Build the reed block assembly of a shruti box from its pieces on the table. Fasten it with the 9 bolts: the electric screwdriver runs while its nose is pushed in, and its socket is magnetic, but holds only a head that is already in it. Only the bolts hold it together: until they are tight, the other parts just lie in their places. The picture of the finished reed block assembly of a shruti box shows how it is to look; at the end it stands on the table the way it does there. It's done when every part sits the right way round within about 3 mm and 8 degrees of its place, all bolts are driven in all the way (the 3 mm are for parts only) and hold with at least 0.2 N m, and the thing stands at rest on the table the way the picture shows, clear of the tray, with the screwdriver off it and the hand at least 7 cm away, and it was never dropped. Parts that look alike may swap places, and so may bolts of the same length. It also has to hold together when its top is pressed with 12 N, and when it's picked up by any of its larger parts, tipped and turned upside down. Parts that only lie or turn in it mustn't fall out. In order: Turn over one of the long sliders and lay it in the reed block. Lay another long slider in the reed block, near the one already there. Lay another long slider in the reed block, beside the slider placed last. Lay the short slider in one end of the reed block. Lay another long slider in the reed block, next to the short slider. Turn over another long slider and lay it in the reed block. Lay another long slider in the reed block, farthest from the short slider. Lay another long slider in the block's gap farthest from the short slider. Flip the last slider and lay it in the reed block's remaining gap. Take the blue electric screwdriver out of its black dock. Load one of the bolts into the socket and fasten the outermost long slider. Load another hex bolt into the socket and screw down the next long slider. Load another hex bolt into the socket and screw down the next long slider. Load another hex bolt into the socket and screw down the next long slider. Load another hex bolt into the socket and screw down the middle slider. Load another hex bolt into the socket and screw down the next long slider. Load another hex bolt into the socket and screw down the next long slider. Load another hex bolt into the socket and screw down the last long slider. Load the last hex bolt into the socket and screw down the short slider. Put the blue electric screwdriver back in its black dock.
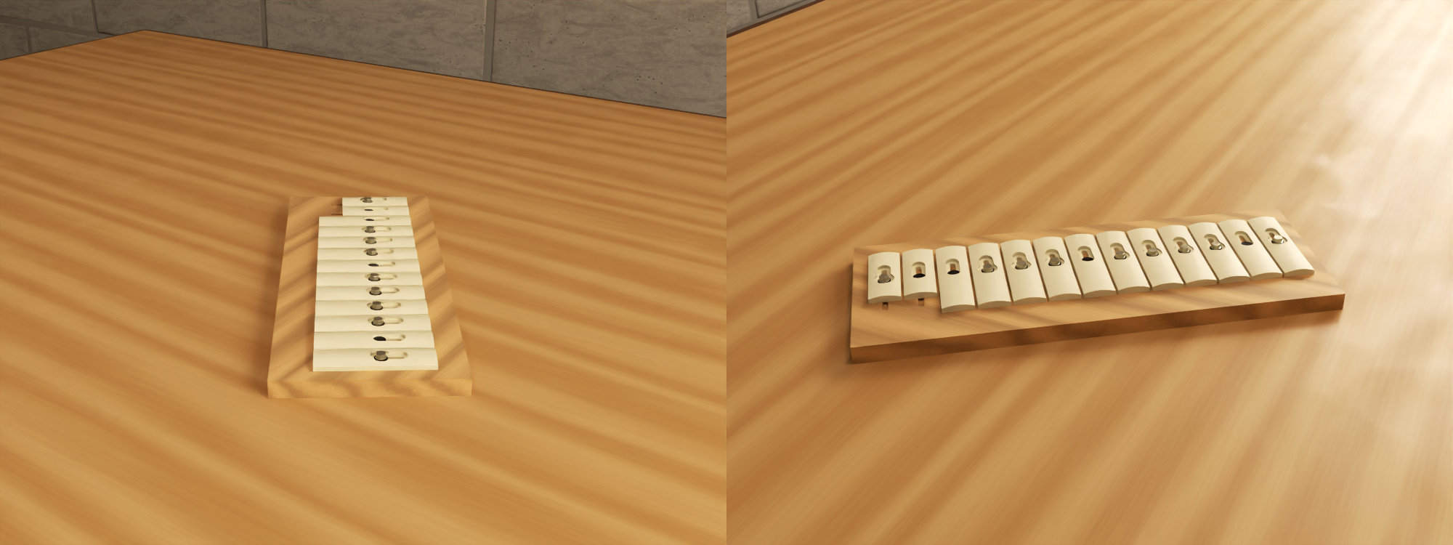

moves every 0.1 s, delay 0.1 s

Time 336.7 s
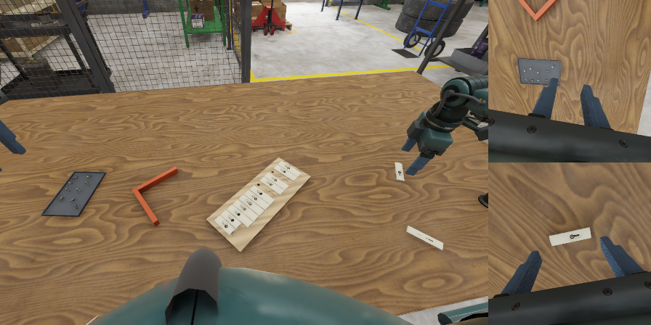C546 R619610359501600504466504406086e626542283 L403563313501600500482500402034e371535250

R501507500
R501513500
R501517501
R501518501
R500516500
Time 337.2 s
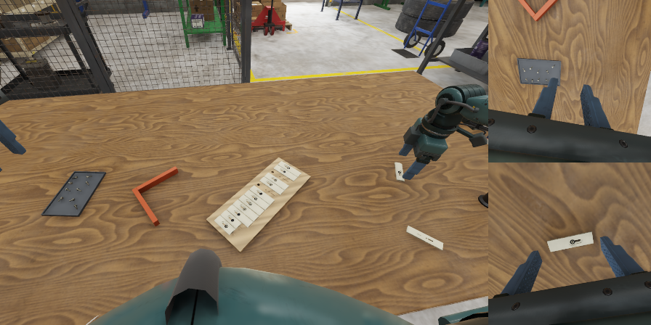C546 R620616359501600504466504406086e625544284 L403563313501600500482500402034e371535250

R500513500
R500509500
R500506500
hold
R501501500
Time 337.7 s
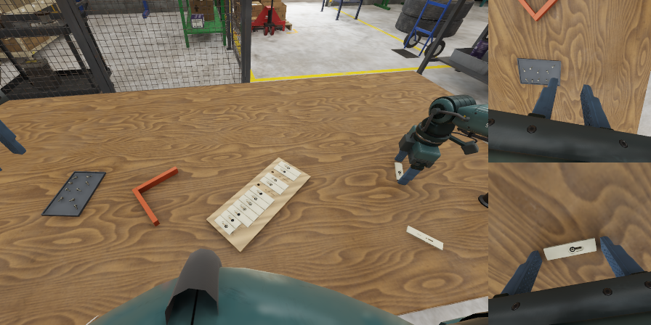C546 R620621359501600504466504406086e625545284 L403563313501600500482500402034e371535250

R500500500499500500483
hold
R500500500
hold
hold
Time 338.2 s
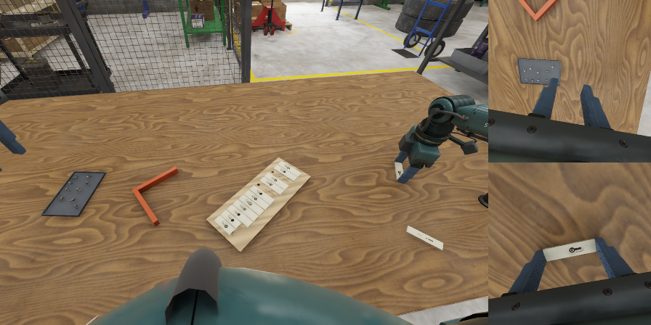C546 R620621359501600503466503406072e624545285 L403563313501600500482500402034e371535250

hold
R500500500501500500496
R500497500
R500493500500500500500
R500487500
R500483500
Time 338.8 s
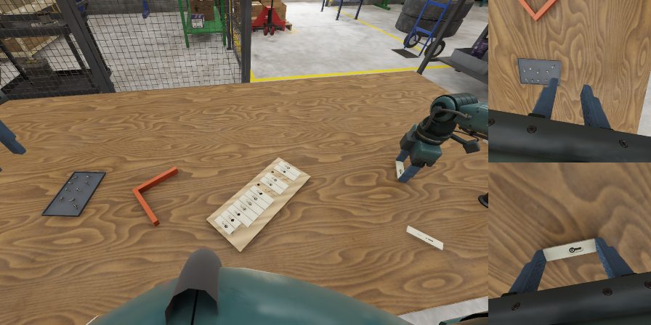C546 R620617359501600504466504406072e625545284 L403563313501600500482500402034e371535250

R500485500
R499491500
hold
hold
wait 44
R497499500500502500500
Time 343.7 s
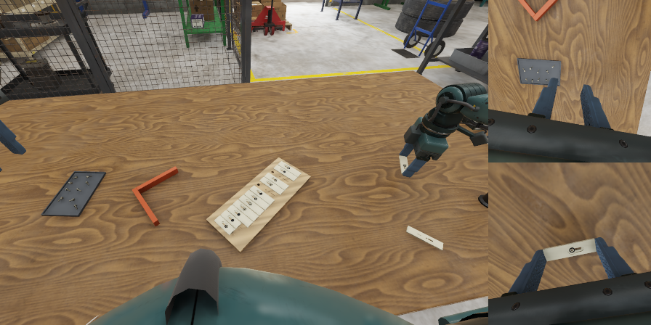C546 R620614359501600504466504406072e625543283 L403563313501600500482500402034e371535250

R486495500500510500500
R473490499500518501500
R459488497500525501500
R450488495500531501500
R446491495499533502500e494497511
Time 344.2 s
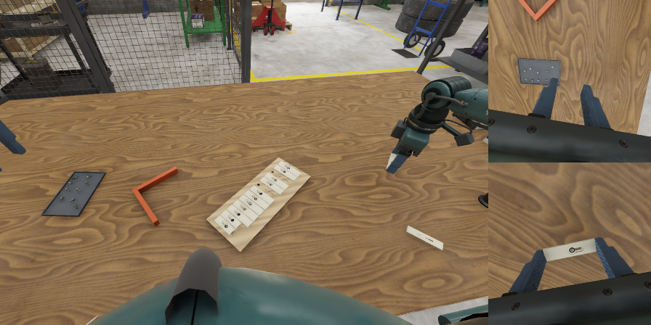C546 R600608357501600503430503429072e625543285 L403563313500600500482500402034e371535250

R445494496499534502500
R445496495499534501500
R445498494500535501500
R447501494500534501500
R447502495500534501500
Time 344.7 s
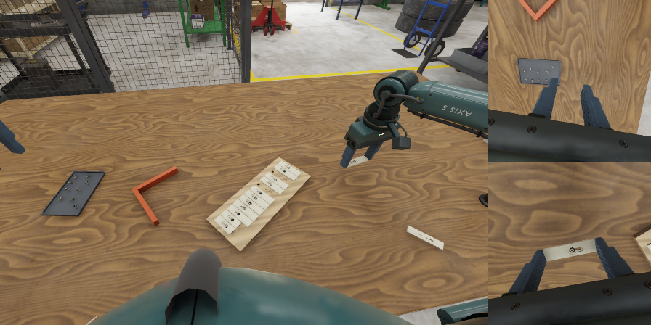C546 R574607354501600502403501477072e618543294 L403563313500600500482500402034e371535250

R447502495499534501500
R447501495499534501500e477502524
R446502495500534501500
R446504496500534501500
R445508497500535501500
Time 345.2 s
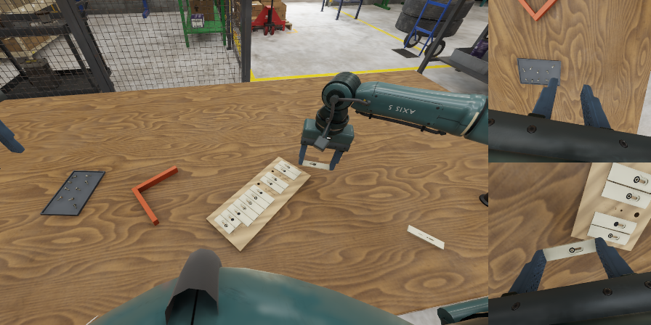C546 R545608352500600501407500538072e605545307 L403563313500600500482500402034e371534250

R450509498500532501500
R464507498500523501500
R480503499500513501500
R491501500
R497500500
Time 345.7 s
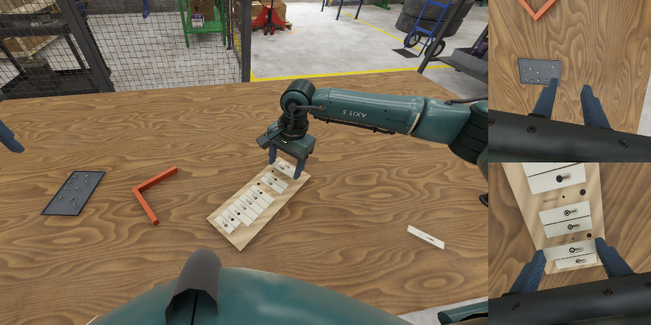C546 R529611351500600500426499568072e594548313 L403563313500600500482500402034e371534250

R500500500500500500500
hold
hold
R500500500
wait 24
R500501500
R501504499
R501508499
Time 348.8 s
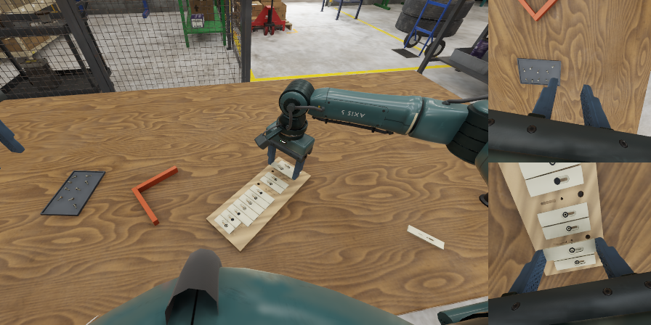C546 R529611351500600500426499568072e594549313 L403563313501600500482500402034e371534250

R501512499
R500513499
R499510500
R499507500
R500506500
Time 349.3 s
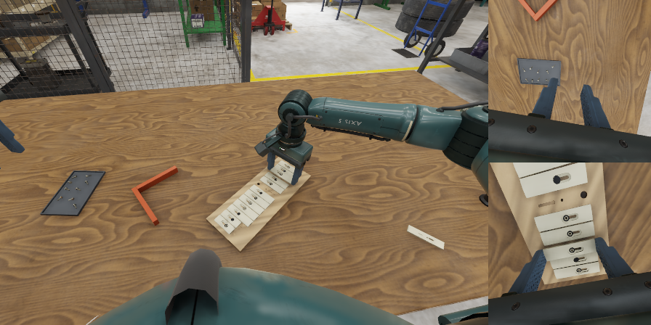C546 R529617350500600500426500568072e594551313 L403563313501600500482500402034e371534250

R500505500
R499503499
hold
R500503499
R501503500
R502503502
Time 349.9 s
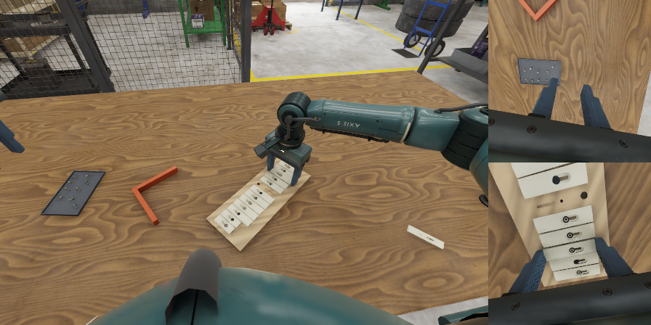C546 R529617351500600501426499568072e593551313 L403563313501600500482500402034e371534250

R502503502499500500500
R500503502
R498503501
R498502501
hold
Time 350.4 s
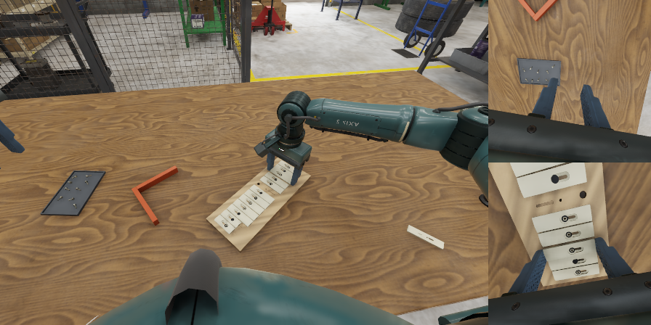C546 R529617351500600500426500568072e593551314 L403563313501600500482500402034e371534250

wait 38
R500500499
R502498498
R502498498
R501498499
hold
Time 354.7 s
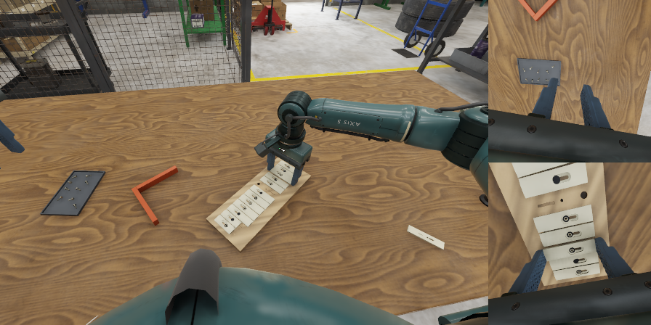C546 R529617350500600500426500568072e593551313 L403563313501600500482500402034e371534250

hold
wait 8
R500503499501500499500
R499506499
R498505498
R498502498
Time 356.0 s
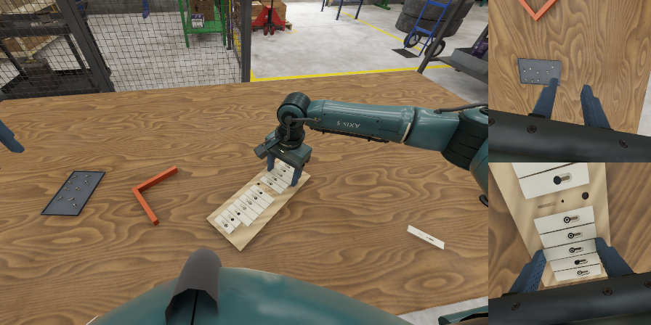C546 R529618350500600501426500568072e593552313 L403563313501600500482500402034e371534250

R499502498
R501502499
R502502501
R502502502
R500502502
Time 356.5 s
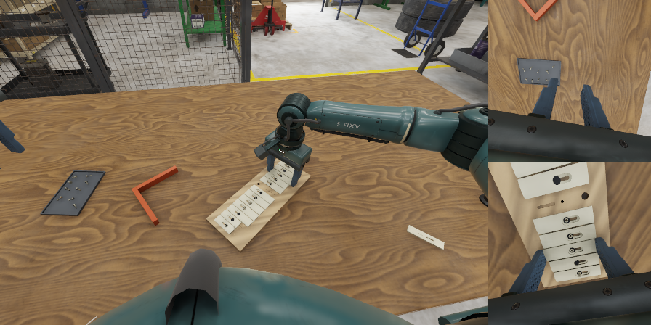C546 R529618350500600501426500568072e593552313 L403563313501600500482500402034e371534250

R498502502
R497502501
hold
hold
hold
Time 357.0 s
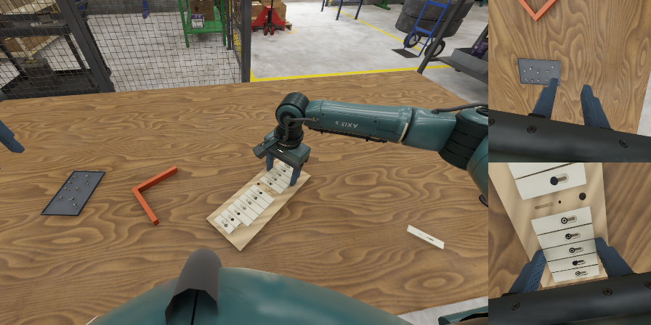C546 R528618351501600501426500568072e593552314 L403563313500600500482500402034e371534250

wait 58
R499502500500499500514
R499502500500499500510
hold
R500500500
R500497501
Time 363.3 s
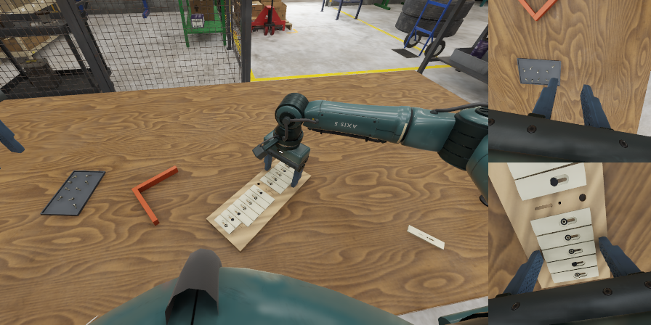C546 R528618351501600501426500567082e592552314 L403563313501600500482500402034e371534250

R500490501e500492501
R506483497500504500460
R521478489500510500460
R535479481500516500461
R543484476500521501500
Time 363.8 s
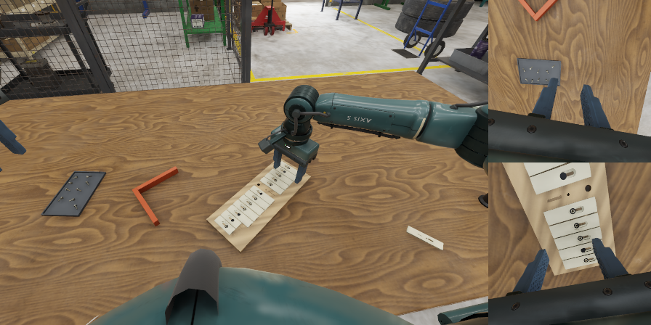C546 R536610347501600501435500576055e601548309 L403563313501600500482500402034e371535250

R545491473499524501500
R546495473499526500500
R547496474499526500500
R547498474499525500500
R547499473499525500500
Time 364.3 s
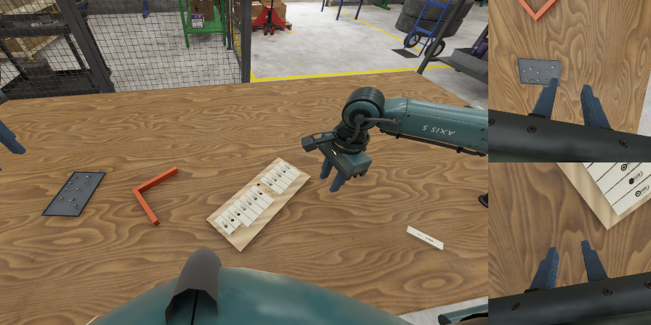C546 R563607331500600500481500598034e622544289 L403563313501600500482500402034e371535250

R547500473500525500500
R547501474500525499500
R547502473499525500500
R547503473499525500500
R547503473500525500500
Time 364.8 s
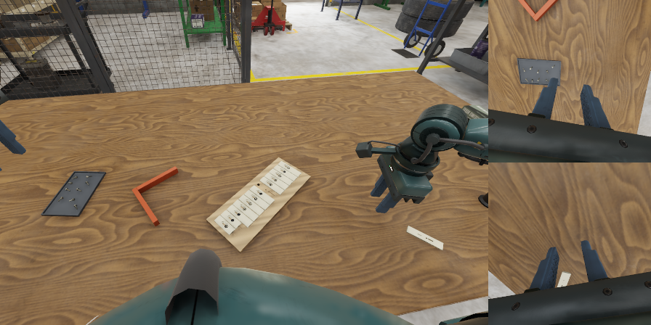C546 R586607319500600500523500597034e634538262 L403563313501600500482500402034e371535250

R546504473500524500500e507490450
R547507473499525500500
R540508477500521500500
R527506485500514499500
R513503493500507499500
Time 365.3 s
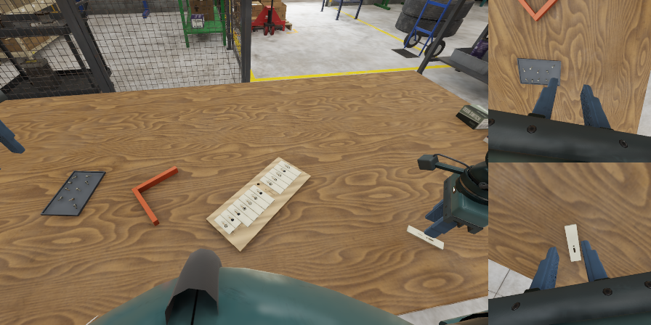C546 R607610307500600501558500581034e635532241 L403563313501600500482500402034e371535250

R505501498499503500500
hold
hold
hold
R500500501
hold
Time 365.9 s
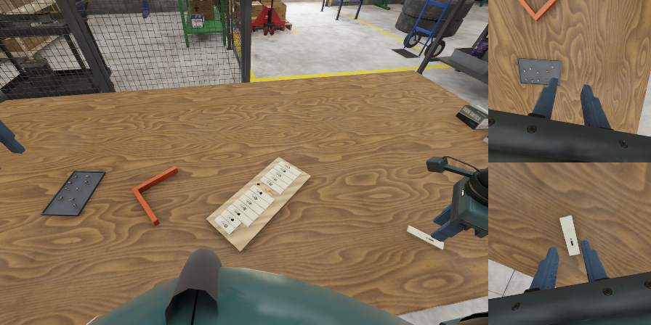C546 R608610306500600500560500580034e635532240 L403563313501600500482500402034e371535250

hold
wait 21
R500502500
R499507500
R499512500
R500516501
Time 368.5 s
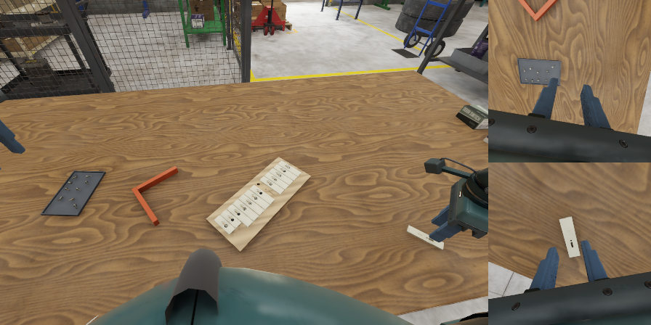C546 R608613306500600499560500580034e635532241 L403563313501600500482500402034e371535250

R501517501
R500516500
R500513500
R500510499
R500506499
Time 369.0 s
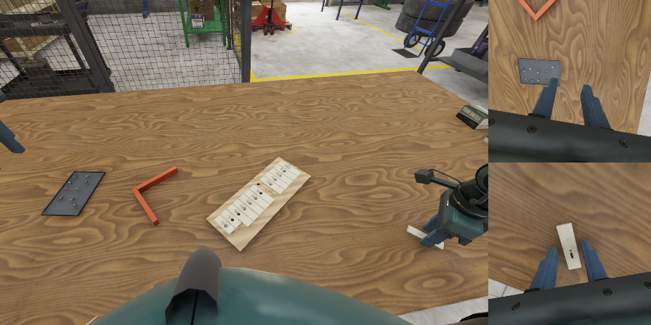C546 R608620306500600500560500580034e635533244 L403563313501600500482500402034e371535250

hold
hold
R500500501500500500482
hold
R500500500
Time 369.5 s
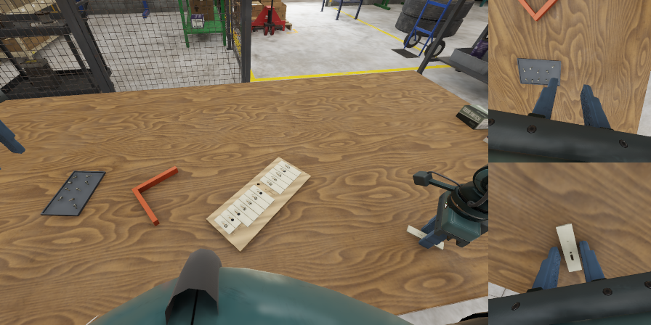C546 R608621307500600500560500580021e635533245 L403563313501600500482500402034e371535250

hold
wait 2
R500500500500500500495
R500497500
R500492499
R500486500
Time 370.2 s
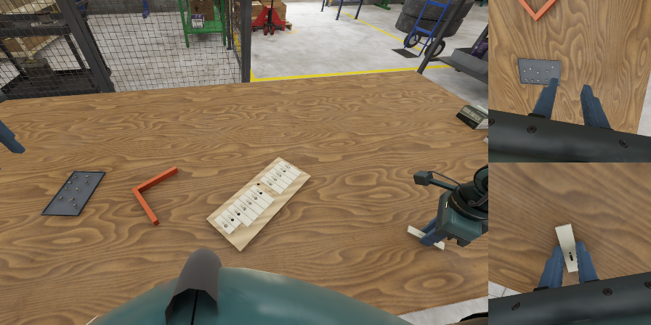C546 R608620306500600500560500580019e635533244 L403563313501600500482500402034e371535250

R500483501
R501486501
R501491500
R500496500
hold
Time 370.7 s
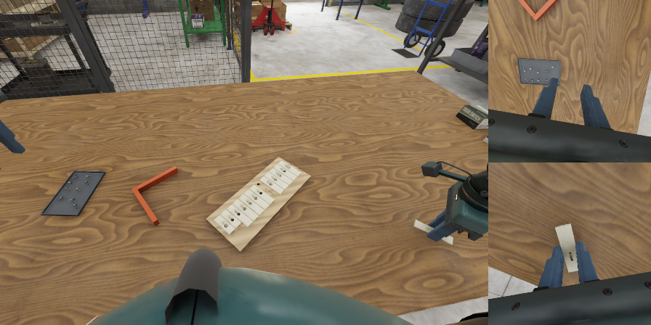C546 R608614307500600500560500580019e635532242 L403563313501600500482500402034e371535250

hold
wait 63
R498499500 L502500500500499499540
R488496502e500505503 L515503501501495494540
R476491504500499501500 L530506502501490487540e500504499
R464487506499492508500 L545508503501485480538
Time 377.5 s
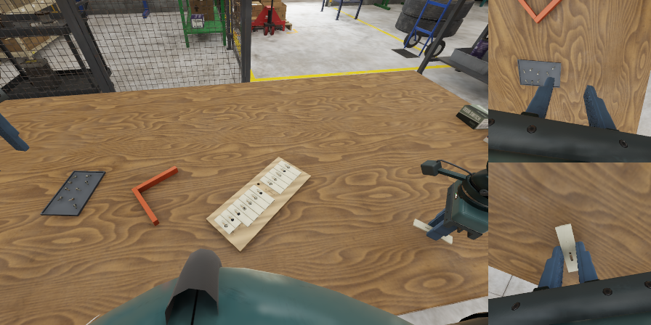C546 R605611307500600500560500580019e635532243 L407562313506600501487502401053e371534250

R455484507499484517500 L555508503500481475500
R452484506500480522500 L559510503498480472500
R452483506502479524500 L560508504497480471500
R451482506503479524500 L559506504495481470500
R451482506505480524500 L559506504493482470500
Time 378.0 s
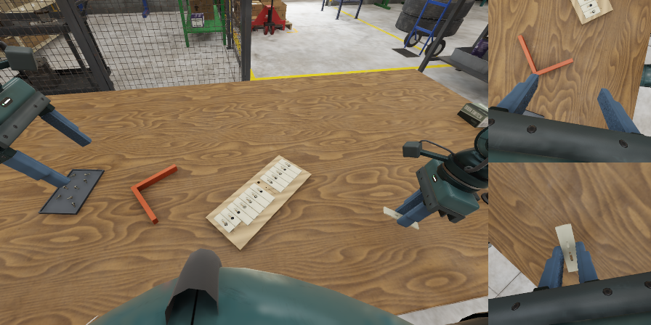C546 R579601310464593495526515595019e635534250 L439567315553584508524494403087e371540249

R451482507507480525500 L559505505491483470500
R452482508508481525500 L559505505489485470500
R452483510510483525500e497502522 L558504504488487470500
R451482510511484525500 L558504503487488470500
R452482508513485525500 L557505502486490470500
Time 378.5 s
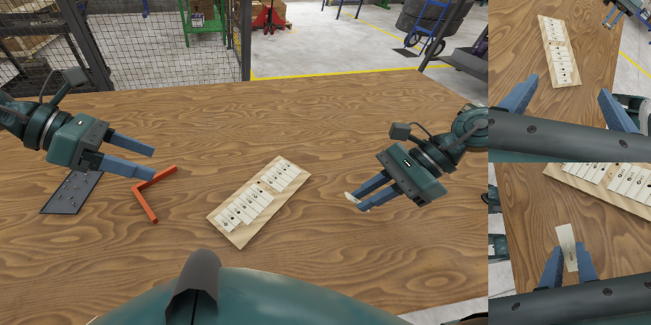C546 R555593314432573490490505599019e634537261 L467570318584552513537462415087e374551253

R453481506514487525500e494505524 L556507502485492469500
R453480506515488526500 L555506503485494469500
R454481506516490526500e491506528 L552504503485495471500
R454482506516492526500 L538503502488497479500
R455479506517493526500 L522500501494498488500
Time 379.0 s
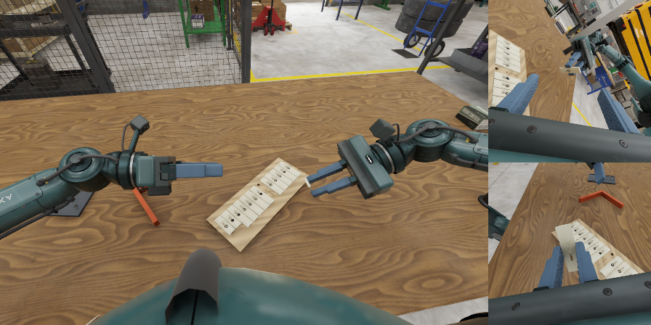C546 R527583318407534486474466590019e630543275 L497574319599504516514425435087e386574260

R454479506518495526500 L509500501498499494500
R457478506518497525500
R469484505513499518500e486517521
R483491503507500511500
R493496502503500505500
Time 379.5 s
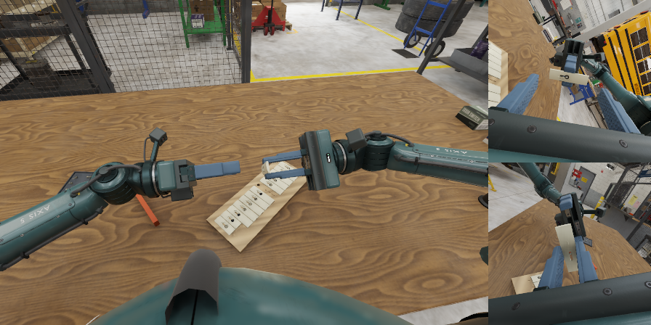C546 R510574320401503485487438577019e622551287 L499573319599500517510423437087e388577261

hold
hold
hold
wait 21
L501500500
L506500501500501500500
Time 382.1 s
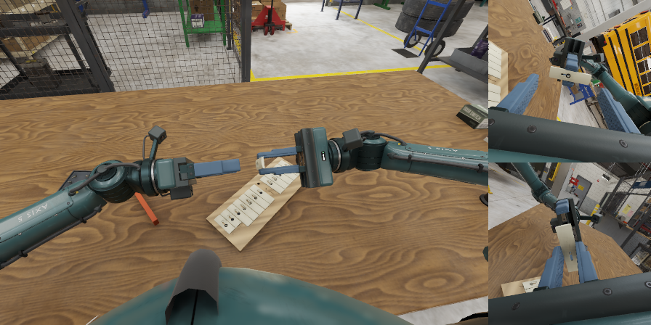C546 R509573321401501485488436576019e622551287 L499573319599500517510423437087e388577261

L511500502
L514500502499501499500
L515500502
L515500502500501500500
L514500502
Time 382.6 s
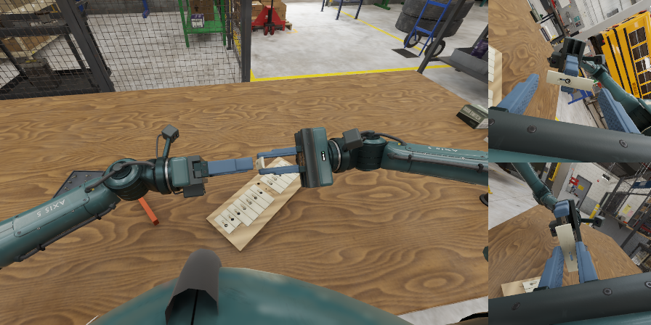C546 R509573321401501485488436576019e622551287 L506573320599499515509423437087e393578266

L511500502
L507501501
hold
hold
L500499500500500500482
hold
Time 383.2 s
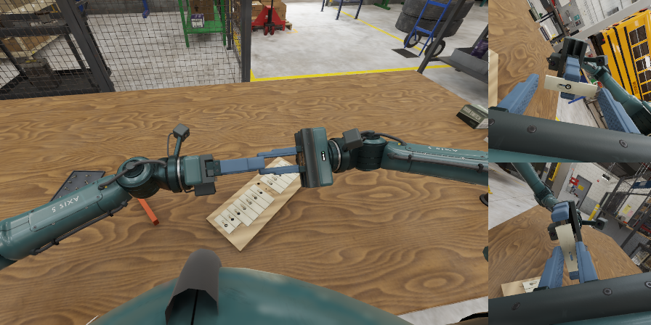C546 R509573321401501485488436576019e622551287 L509573321599499515509423437087e395578268

L500500500
hold
hold
hold
L500500500500500500496
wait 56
R500500500501500500515
